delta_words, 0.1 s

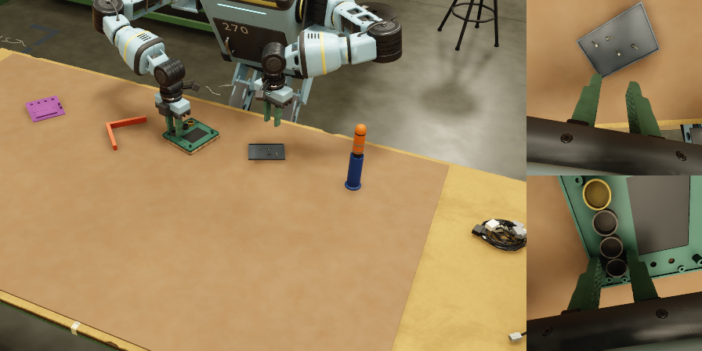R -264 1132 1587, 0 100 0, 76 0 -65, 29. L 43 1047 1528, 0 100 0, -76 0 65, 29. Base. Camera 1161, 1 64 77, 100 -2 0

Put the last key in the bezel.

R up 6 tipaway 0 close 1 L right 0 tipaway 0
